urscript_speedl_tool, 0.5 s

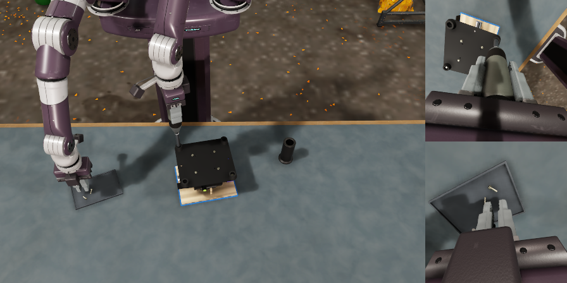R -407 1066 617, 1 100 0, -99 1 -12, 12. L -109 821 702, 0 100 1, -32 -1 95, 35. Base. Camera 1101, 0 81 59, 100 1 0

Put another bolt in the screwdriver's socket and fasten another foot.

speedl(in_tool([0.007, 0.003, -0.015, -0.01, 0.00, 1.23]), a=5) # right
rq_move(223) # right
speedl(in_tool([-0.079, 0.028, -0.042, -0.03, 0.55, 0.00]), a=5) # left
rq_move(185) # left
set_base([0.000, 0.000, 0.000])
